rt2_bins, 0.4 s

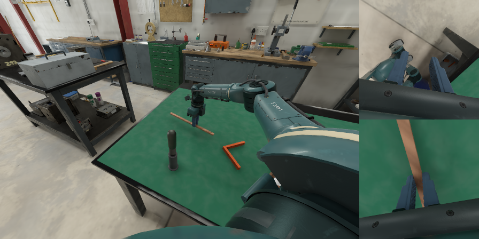R 539 -460 66, -3 6 -100, 26 -96 -7, 13. L 401 289 273, 0 0 -100, 77 -64 0, 37. Base. Head -35 38. Camera 101 -49 561, 65 -45 -62, -57 -82 0

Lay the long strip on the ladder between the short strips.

0 96 168 172 192 149 167 255 128 128 128 128 128 128 170 128 128 128 128 128
